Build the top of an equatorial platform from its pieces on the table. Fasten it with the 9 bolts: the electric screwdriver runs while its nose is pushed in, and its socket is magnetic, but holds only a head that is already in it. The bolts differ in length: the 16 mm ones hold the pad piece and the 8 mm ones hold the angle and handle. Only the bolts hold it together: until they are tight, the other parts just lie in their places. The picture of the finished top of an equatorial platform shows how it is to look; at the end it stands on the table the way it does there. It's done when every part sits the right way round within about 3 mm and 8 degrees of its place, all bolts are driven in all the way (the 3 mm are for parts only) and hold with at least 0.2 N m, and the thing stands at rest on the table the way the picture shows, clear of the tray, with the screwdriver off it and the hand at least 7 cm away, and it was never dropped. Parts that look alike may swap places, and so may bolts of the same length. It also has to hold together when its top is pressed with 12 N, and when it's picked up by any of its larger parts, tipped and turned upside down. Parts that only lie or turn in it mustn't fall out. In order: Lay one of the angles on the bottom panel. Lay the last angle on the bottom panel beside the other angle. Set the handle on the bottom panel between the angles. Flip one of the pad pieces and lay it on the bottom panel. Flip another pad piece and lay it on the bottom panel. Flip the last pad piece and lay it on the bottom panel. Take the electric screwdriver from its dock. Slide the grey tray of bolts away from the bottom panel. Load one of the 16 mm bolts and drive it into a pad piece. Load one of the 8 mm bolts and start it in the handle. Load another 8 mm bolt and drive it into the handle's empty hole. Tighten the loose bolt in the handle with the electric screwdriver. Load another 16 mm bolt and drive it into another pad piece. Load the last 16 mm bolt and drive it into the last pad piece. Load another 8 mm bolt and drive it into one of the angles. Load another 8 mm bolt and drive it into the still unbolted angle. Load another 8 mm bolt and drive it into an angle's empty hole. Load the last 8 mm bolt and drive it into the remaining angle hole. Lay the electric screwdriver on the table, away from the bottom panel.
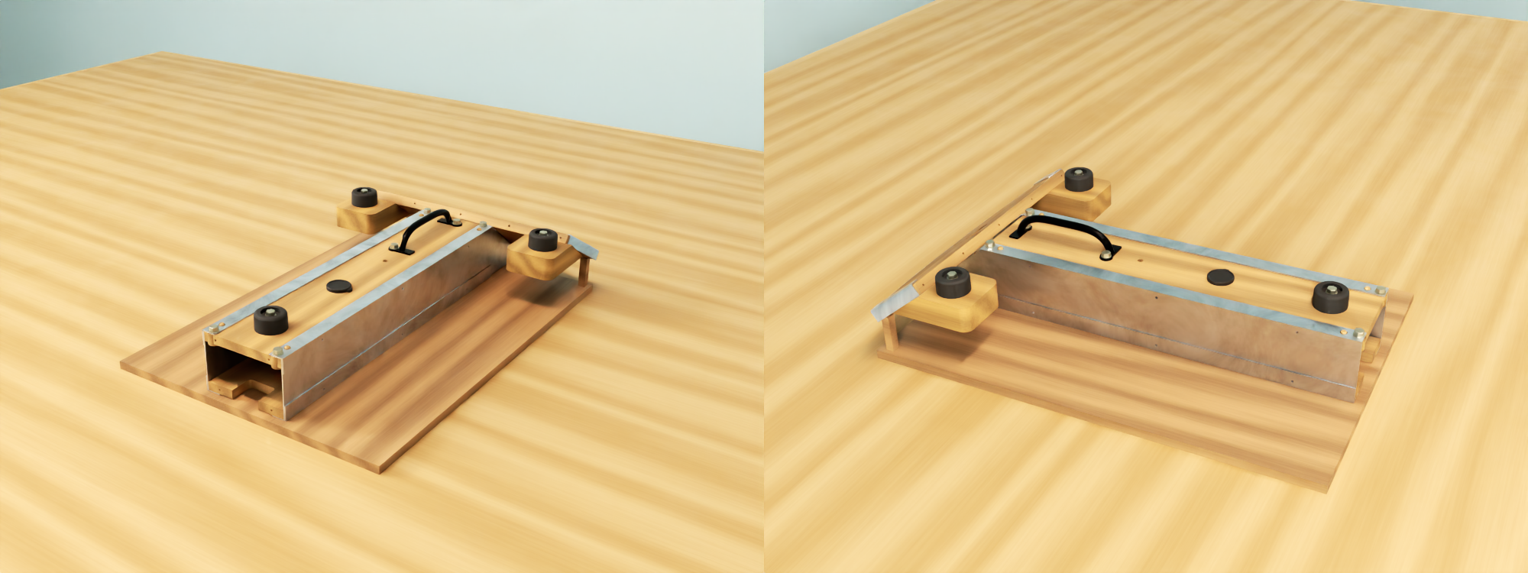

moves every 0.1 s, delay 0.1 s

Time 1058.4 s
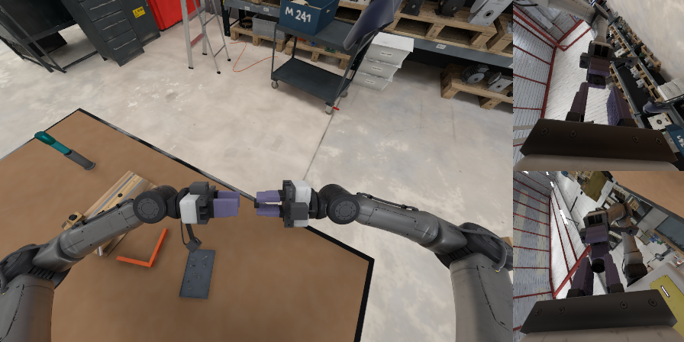C560 R502590283400501500501572430020e624604260 L490590283600501501499571571032e373609249 E500560

L515500499
L518499499500499500500
L517499499
L513499499
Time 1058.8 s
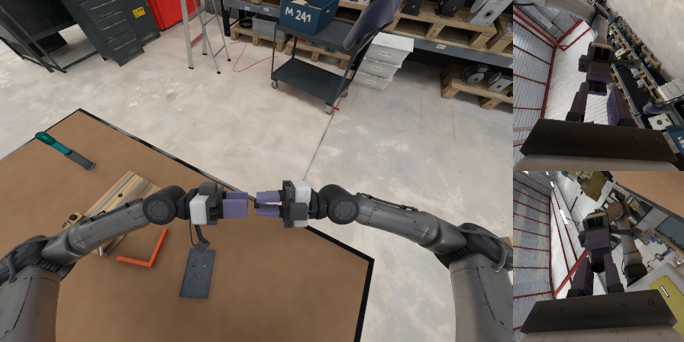C560 R502591283400501500501572430020e624604260 L496590283600501501499571571032e376608254 E500560

L508500499
L504500500
L502500500
hold
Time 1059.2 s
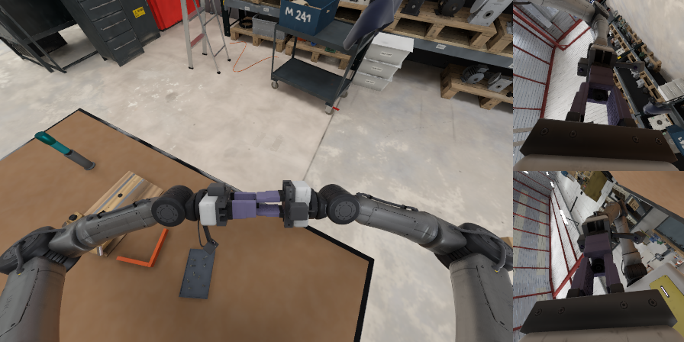C560 R502590283400501500501572430020e624604260 L500590282600501502498571571032e378606258 E500560

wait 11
L500500501
L500501502
hold
hold
